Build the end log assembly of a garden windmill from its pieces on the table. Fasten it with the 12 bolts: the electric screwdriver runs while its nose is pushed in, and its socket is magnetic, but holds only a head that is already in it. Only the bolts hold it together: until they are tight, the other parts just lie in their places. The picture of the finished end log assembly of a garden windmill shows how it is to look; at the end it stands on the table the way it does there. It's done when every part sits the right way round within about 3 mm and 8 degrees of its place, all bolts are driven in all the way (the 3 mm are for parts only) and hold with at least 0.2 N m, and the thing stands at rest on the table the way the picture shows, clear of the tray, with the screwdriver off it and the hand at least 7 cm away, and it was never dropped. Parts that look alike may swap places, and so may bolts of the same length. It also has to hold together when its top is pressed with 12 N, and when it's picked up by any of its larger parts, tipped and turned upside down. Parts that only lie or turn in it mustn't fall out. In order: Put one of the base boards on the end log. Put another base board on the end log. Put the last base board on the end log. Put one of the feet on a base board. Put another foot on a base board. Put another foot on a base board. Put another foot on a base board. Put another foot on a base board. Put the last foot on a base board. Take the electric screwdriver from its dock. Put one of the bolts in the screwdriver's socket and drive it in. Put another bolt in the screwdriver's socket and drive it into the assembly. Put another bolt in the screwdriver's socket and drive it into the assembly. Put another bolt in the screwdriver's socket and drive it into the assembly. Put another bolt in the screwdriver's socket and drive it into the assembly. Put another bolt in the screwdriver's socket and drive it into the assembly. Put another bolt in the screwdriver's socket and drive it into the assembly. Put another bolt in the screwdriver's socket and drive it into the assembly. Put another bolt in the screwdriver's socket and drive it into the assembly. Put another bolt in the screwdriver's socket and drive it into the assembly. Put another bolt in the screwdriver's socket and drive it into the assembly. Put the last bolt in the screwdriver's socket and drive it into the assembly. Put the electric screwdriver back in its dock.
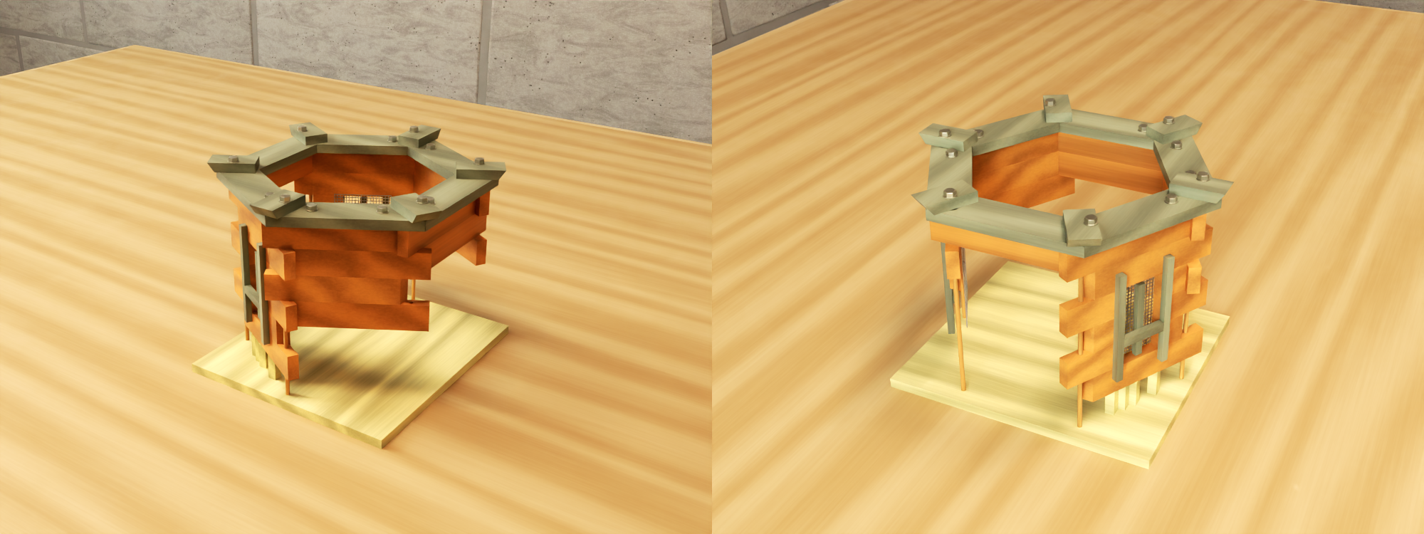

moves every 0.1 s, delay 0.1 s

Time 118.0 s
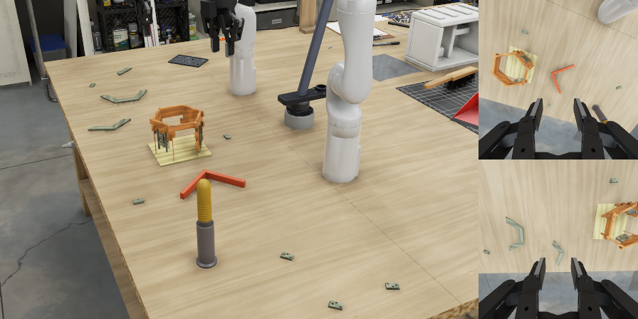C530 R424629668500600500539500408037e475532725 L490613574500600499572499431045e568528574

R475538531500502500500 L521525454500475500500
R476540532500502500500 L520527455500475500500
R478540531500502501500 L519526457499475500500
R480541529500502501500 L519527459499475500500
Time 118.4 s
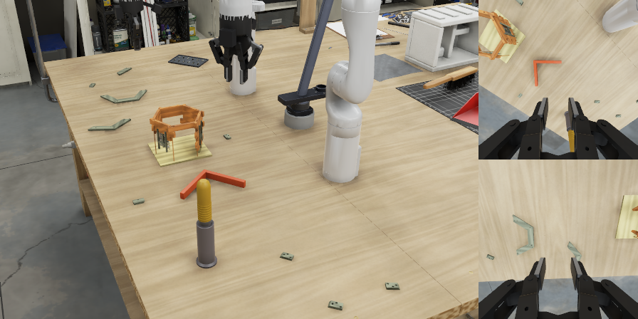C530 R413645681501600500537500407037e468534728 L498624554500600500592500462030e572528576

R481542527500502501500 L520528460500475500500
R481544526500502501500 L520529460500475500500
R482546525500502501500 L518531459499475500500
R484547523500502500500e466519513 L517533458499475500500
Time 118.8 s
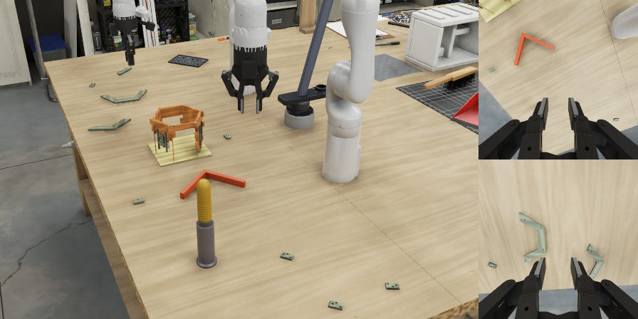C530 R404664693500600500534500406037e457539731 L507636537501600501600499498030e570528574

R484546520 L517533459499475500500
R486544516500501501500 L517531460499475500500
R490539510 L517531462500475500500
R495532505500501501500 L517533463500474501500
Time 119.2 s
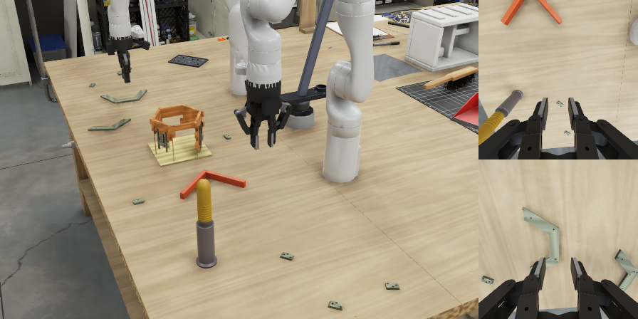C530 R398683702501600500532500405037e442548736 L514650520501600500594499535030e561529567

R498522501 L516538464499474500500
R499514500 L515541463499475500500
R499507499 L514543465499475500500
L515543466499476500500
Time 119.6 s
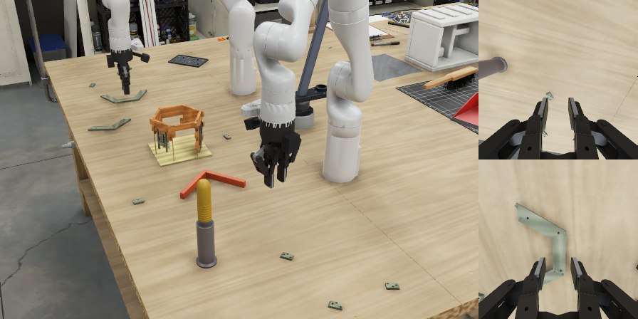C530 R396694703500600500531500405037e435553735 L521666504501600501574498567030e551533553

R500500500 L512543470499478500500
L509542473499480501500
L505538481499486501500
L504531488499493501500
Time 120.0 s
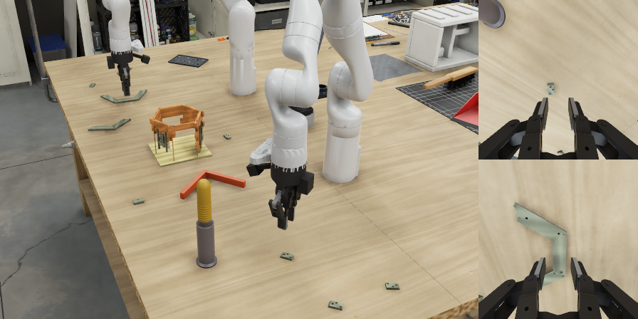C530 R396695703500600500531500405037e435553735 L526684492501600501548498588030e541541536

L501521495499498501500
L500513498
L499506500499500500500
hold
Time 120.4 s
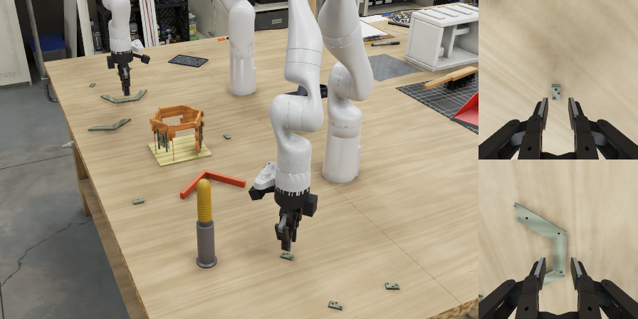C530 R396694703500600500531500405037e435553735 L527694488500600501542499591030e538547527

L499500500
hold
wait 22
R500501500
R500505499
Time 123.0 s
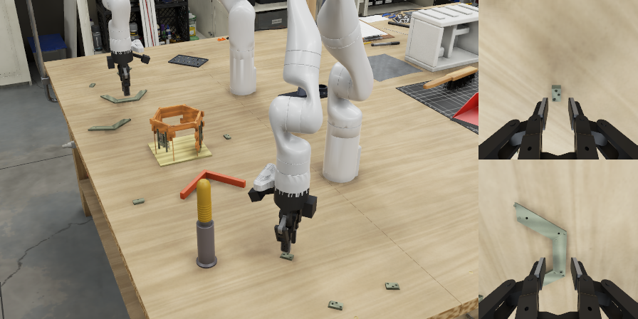C530 R396694703500600500531500405037e435553735 L527694488500600500542500591030e538547527

R499510498
R499515498
R499514499
R500511499
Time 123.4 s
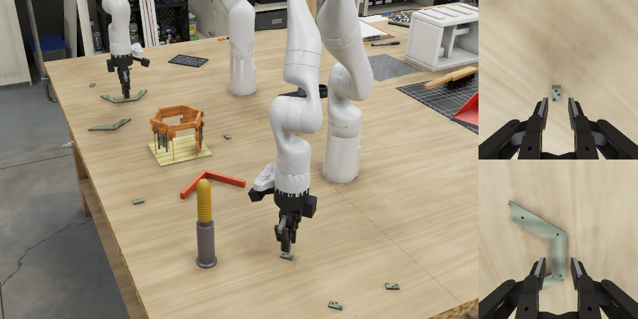C530 R396698703500600500531500405037e432555734 L527694488500600500542500591030e538547527

R500505500
hold
R500500500
R500500500500500500463
hold
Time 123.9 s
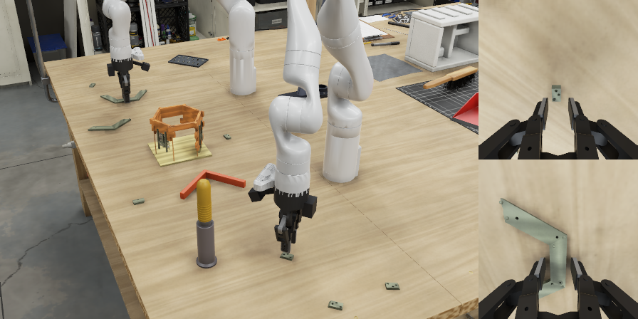C530 R396701703500600500531500405037e431557733 L527694488500600500542500591030e538547527

hold
hold
hold
hold
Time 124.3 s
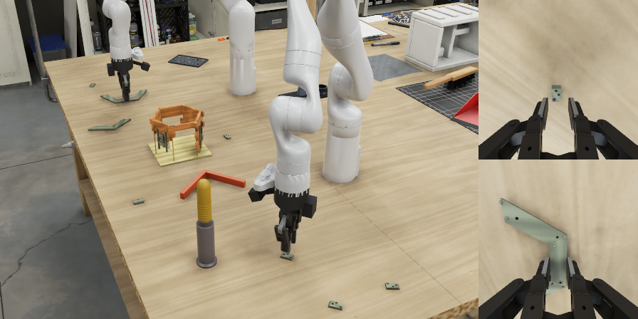C530 R396701703500600500531500405022e431557733 L527694488500600500542500591030e538547527

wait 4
R500500500
R500495500
R500488500
R502476495
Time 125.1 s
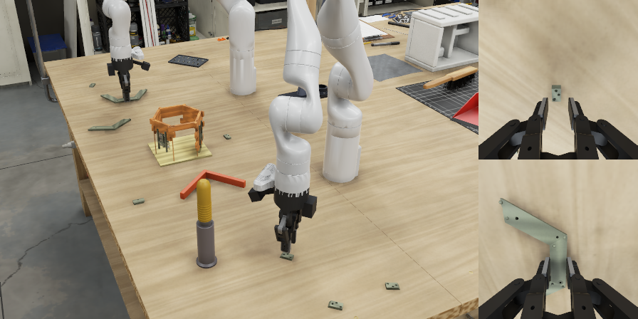C530 R396700703500600500531500405022e431557733 L527694488500600500542500591030e538547527

R506467490
R512462479500499500500
R518463470
R524468463
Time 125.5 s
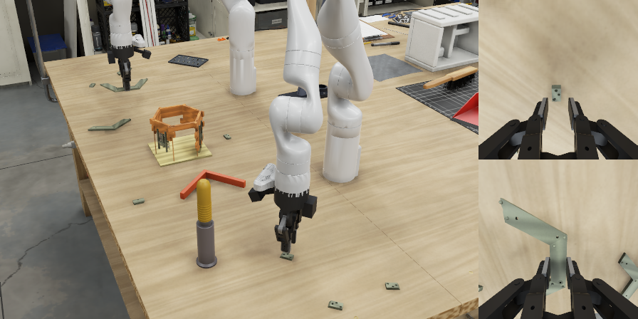C530 R399688698499600500531500405022e439549733 L527694488500600500542500591030e538547527

R526473461500499500500
R526477460
R525478457500498500500
R525481457
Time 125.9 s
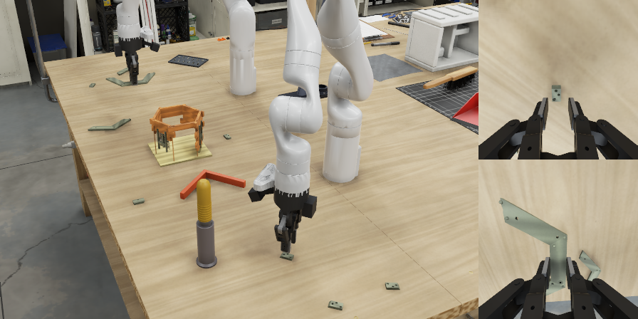C530 R410675680499600500533500405022e449543726 L527694488500600500542500591030e538547527

R525483456
R526485456500499499500
R527485455
R527486456500499500500
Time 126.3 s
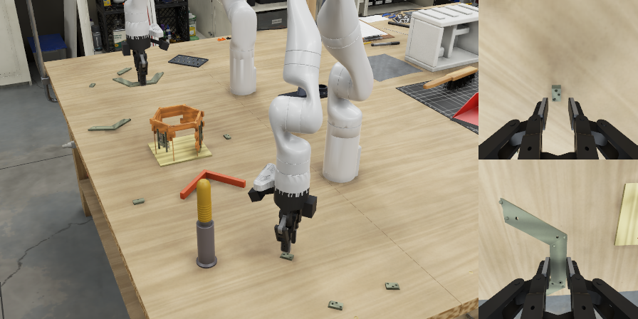C530 R421667661499600500534500406022e454541717 L527694488500600500542500591030e538547527

R525487457500499500500
R525489456500498500500
R526491455e504505470
R526493454
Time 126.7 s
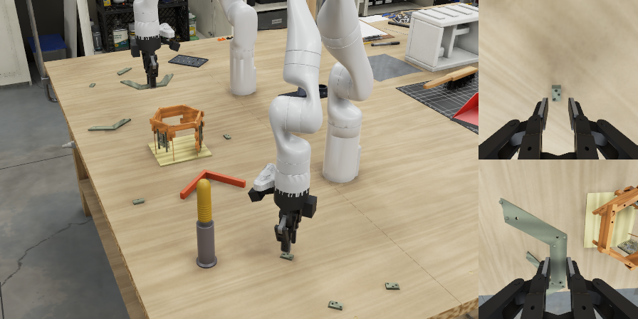C530 R432662642500600500536500407022e456541707 L527694488500600500542500591030e538547527

R525494455500499500500
R526495456
R527495456500499500500
R527497457500499500500
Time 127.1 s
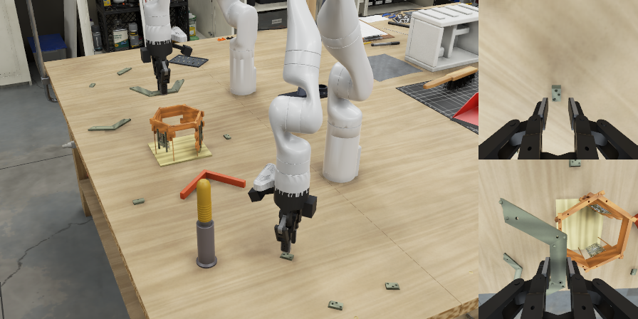C530 R442659625500600500537500407022e457545694 L527694488500600500542500591030e538547527

R527500457500498500500
R526503458
R524507460
R519513469
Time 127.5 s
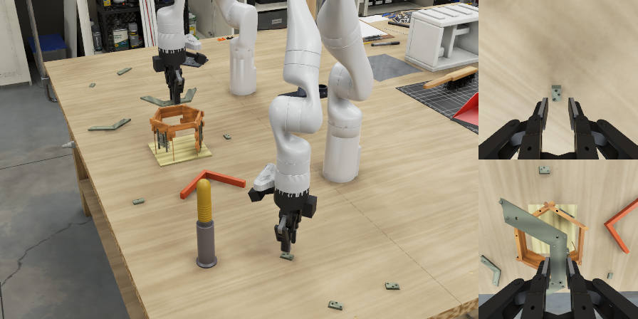C530 R454659605500600500539501408022e458550680 L527694488500600500542500591030e538547527

R514519479
R507518490
R502514496
R500507499
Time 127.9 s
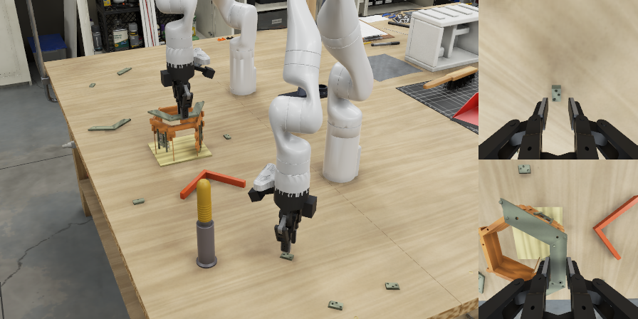C530 R459666597500600500539501408022e460556669 L527694488500600500542500591030e538547527

hold
hold
hold
hold
R500500500
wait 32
R500501500
R500504500
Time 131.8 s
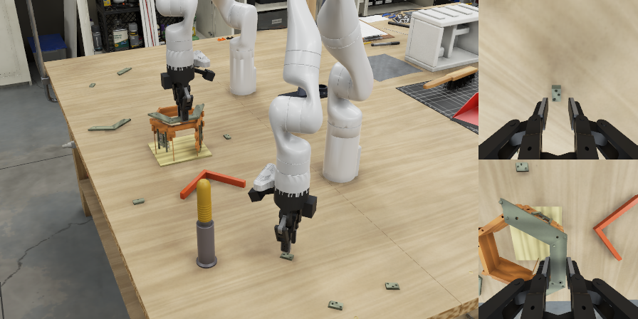C530 R459668597500600500539500408022e459557669 L527694488500600500542500591030e538547527

R501506500499500499500
R501506501
R500504500499500500500
R500502500499500500500
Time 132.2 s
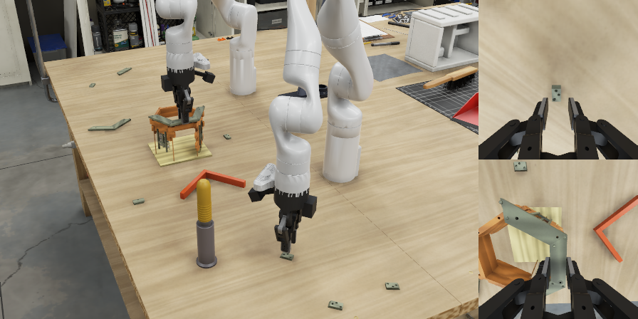C530 R459669597500600499539499408022e459557669 L527694488500600500542500591030e538547527

hold
hold
hold
hold
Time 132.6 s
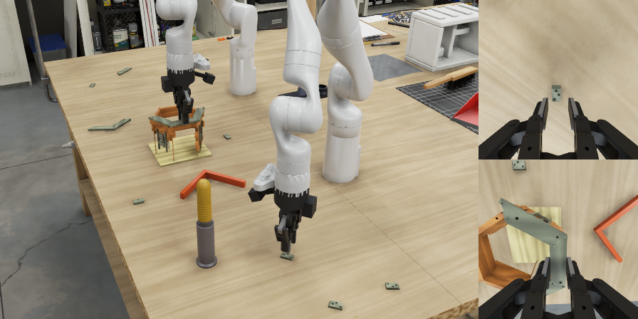C530 R459670597500600498539498408022e458557670 L527694488500600500542500591030e538547527

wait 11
R499500500
R499500500499500499500
hold
hold
hold
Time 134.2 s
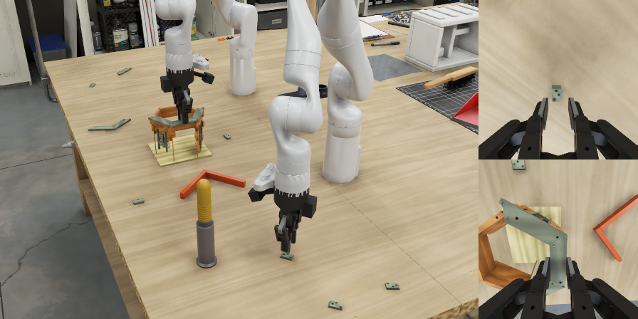C530 R459670597501600498539497408022e458557670 L527694488500600500542500591030e538547527

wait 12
R500501500
R500503500
R500504500
R501503500
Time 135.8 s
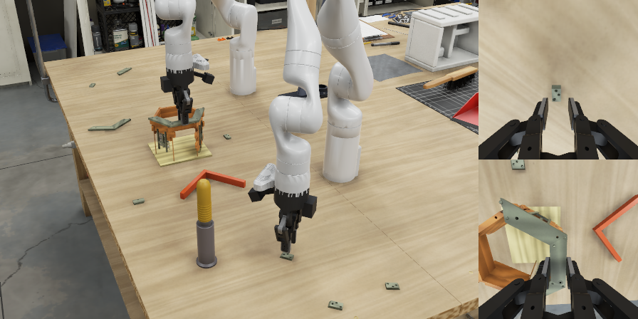C530 R459670597501600497539497408022e458557670 L527694488500600500542500591030e538547527

hold
R500502500
hold
hold
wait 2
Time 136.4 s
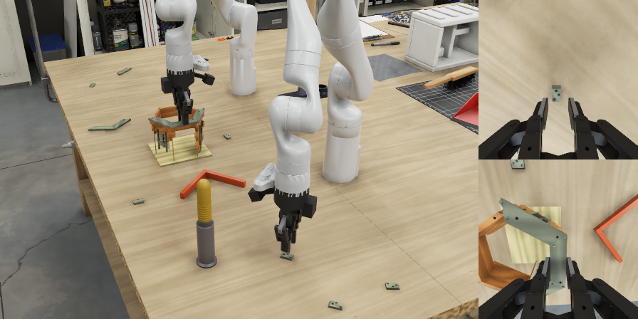C530 R459671597501600498539498408022e458557669 L527694488500600500542500591030e538547527

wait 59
R500502500500500499514
R500502500500500499511
hold
hold
R500500500499500500500
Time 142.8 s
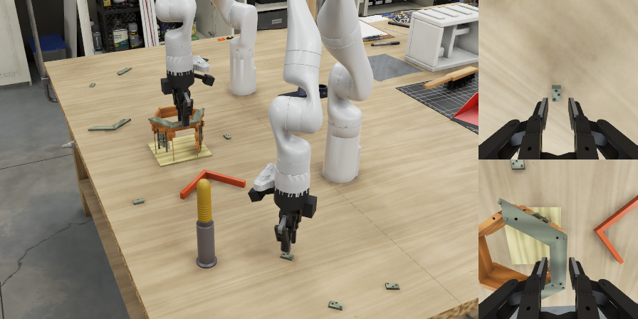C530 R459672597501600498539498408033e458558669 L527694488500600500542500591030e538547527

hold
R500496500
R500490500
R495482502
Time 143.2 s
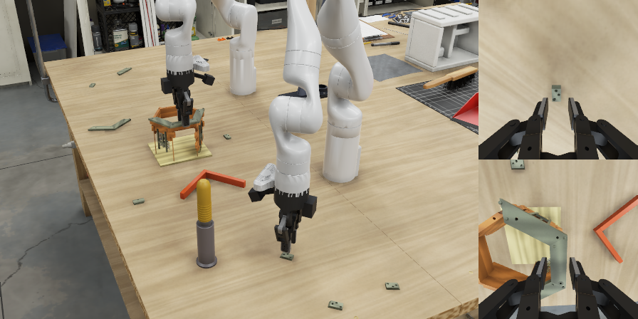C530 R459671597501600497539497408033e458557670 L527694488500600500542500591030e538547527

R487475508500501500500
R475474515500503500504
R467479521501504500500
R460487527501505500500
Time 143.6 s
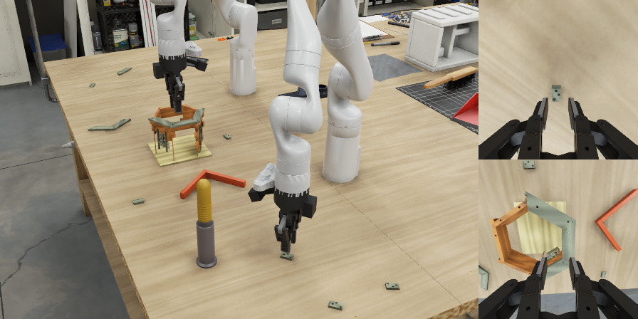C530 R452661601501600497536497407033e457553676 L527694488500600500542500591030e538547527

R457492529501505500500
R457498530501506500500
R458503531501506500500
R458508532500506500500
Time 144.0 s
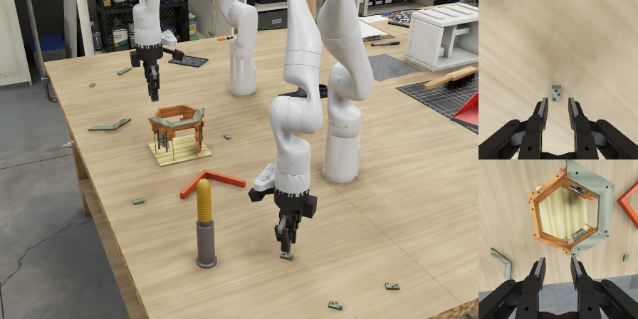C530 R434658613501600498529498404037e452551685 L527694488500600500542500591030e538547527

R458511533500506500500
R460514533501506500500
R460516532501506500500
R460520530501506500500
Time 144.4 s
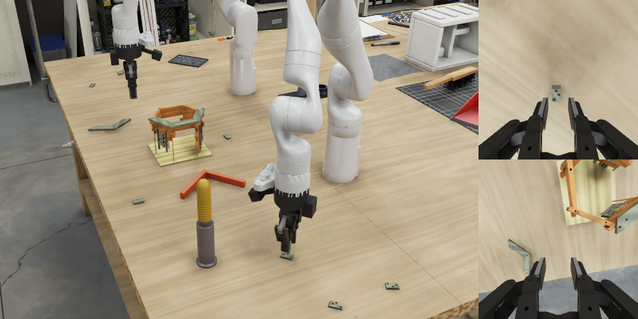C530 R417663627500600499520499402037e446551694 L527694488500600500542500591030e538547527

R461524527500507500500e483509508
R464527524500506500500
R464528524500506501500
R467531522500506501500
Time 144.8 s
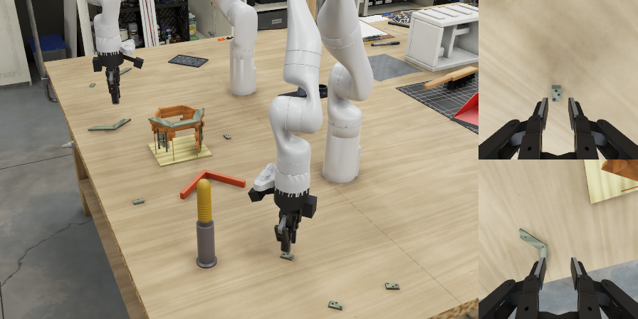C530 R401674639501600500511499401037e438555698 L527694488500600500542500591030e538547527

R472535518500505501500
R481536513501503500500
R487532509500502501500
R494524504500501501500
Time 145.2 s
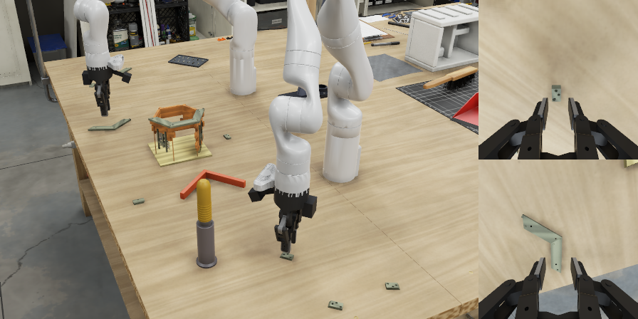C530 R390688646501600500505500400037e429563699 L527694488500600500542500591030e538547527

R497516502
R499509500
hold
R501501500
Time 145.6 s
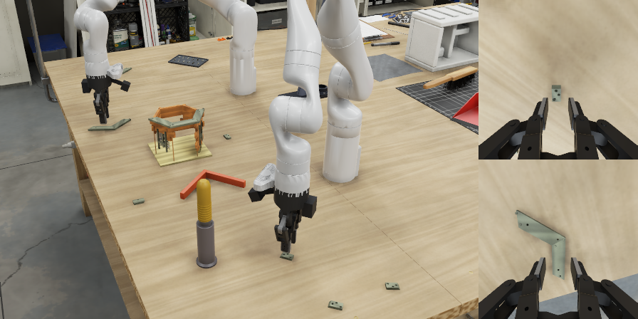C530 R389694647500600500504500400037e426567698 L527694488500600500542500591030e538547527

hold
hold
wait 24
R500503500
R500507500
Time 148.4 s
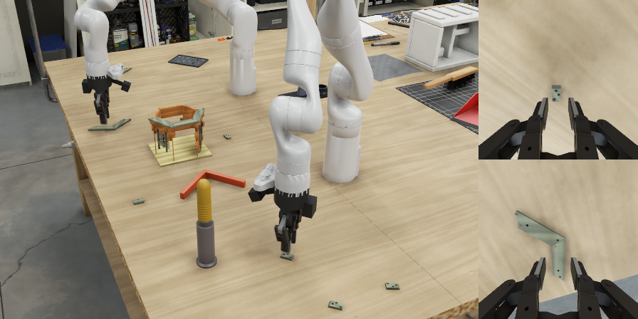C530 R389694647500600500504500400037e426567698 L527694488500600500542500591030e538547527

R500512501
R500515500
R500514500
R500510499
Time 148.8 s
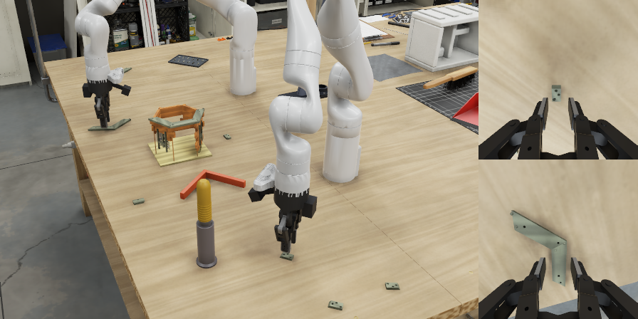C530 R389699647500600500504500400037e425569697 L527694488500600500542500591030e538547527

R499505500
R499502500500500500463
hold
hold
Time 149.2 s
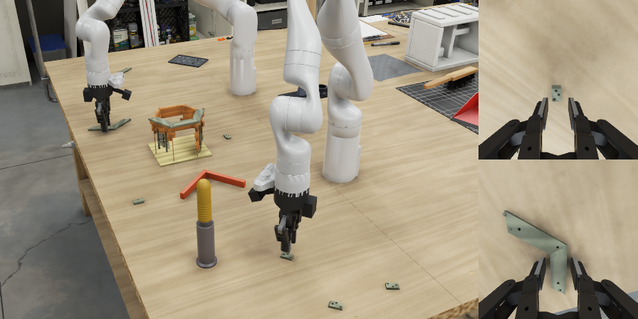C530 R389702647500600500504500400037e424571696 L527694488500600500542500591030e538547527

hold
hold
hold
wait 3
R500495500
